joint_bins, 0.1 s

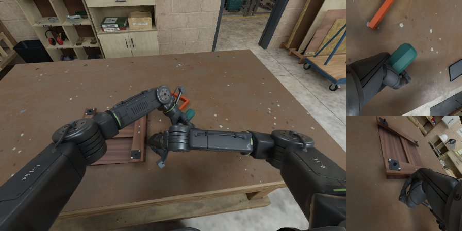R joints 52 30 -82 114 32 -64 42, 430 17 36, -1 -1 -100, 73 68 -1, 0, tips 15 34 90, 16 45 91, 5 37 56, -8 35 50, -18 34 45. L joints 66 1 -81 49 103 -68 72, 502 -141 68, -66 -68 -33, -45 1 89, 0, tips 11 -38 97, 18 -23 95, 6 -33 65, -8 -32 64, -19 -31 62. Torso joints 688. Base. Camera 132 -10 595, 65 -8 -76, -12 -99 0

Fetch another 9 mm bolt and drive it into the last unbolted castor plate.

128 128 128 128 128 128 128 0 128 129 128 129 127 127 128 127 129 128 128 128 128 128 128 128 128 128 128 128 128 128 0 128 128 128 128 128 128 128 128 128 128 128 128 128 128 128 128 128 128 128
